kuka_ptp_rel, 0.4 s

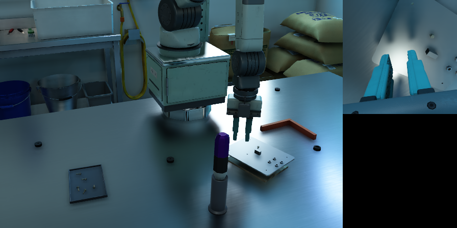R joints -14 44 -7 126 18 9 22, 381 19 844, 4 -3 -100, 52 86 0, 24. Camera 1160 -483 1364, -84 30 -44, 34 94 -1

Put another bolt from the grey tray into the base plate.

PTP_REL {A1 16.67, A2 2.64, A3 3.27, A4 -8.20, A5 -12.45, A6 17.52, A7 -19.21}
